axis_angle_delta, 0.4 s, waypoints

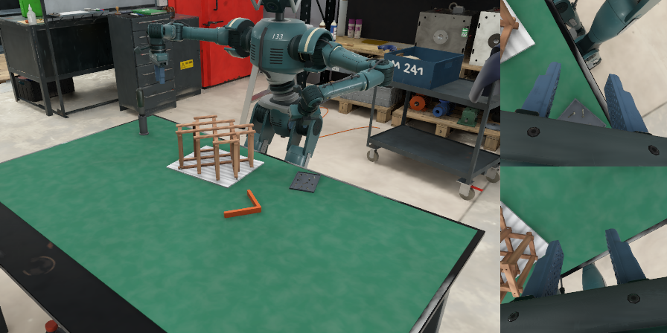R 441 -340 301, 1 0 -100, -35 -94 0, 46. L 298 304 209, -40 -52 -76, -79 62 0, 47. Base. Camera 1646 1191 821, -69 -58 -44, -64 76 1

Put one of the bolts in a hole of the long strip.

right position: 0.0 0.0 0.0
left position: 0.0 6.0 -4.0; rotation: -0.54 0.40 0.74 8.1; gripper: 3.6
base: 0.0 0.0 0.0
